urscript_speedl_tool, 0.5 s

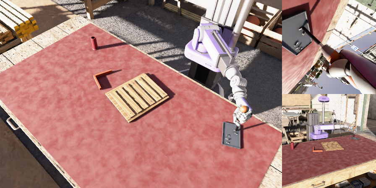R 472 945 580, -67 19 -72, 74 13 -66, 0, tips 36 65 102, 19 31 74, 6 29 74, -8 26 69, -20 27 69. Base. Camera 1092, 0 77 63, 100 0 0

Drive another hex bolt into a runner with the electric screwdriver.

speedl(in_tool([0.001, -0.021, -0.005, 0.10, 0.02, 0.02]), a=5)
rq_move(255)
set_thumb([0.000, 0.000, 0.000])
set_index([0.002, 0.000, 0.000])
set_middle([0.000, 0.000, 0.000])
set_ring([0.000, 0.000, 0.000])
set_little([0.000, 0.000, 0.000])
set_base([0.000, 0.000, 0.000])
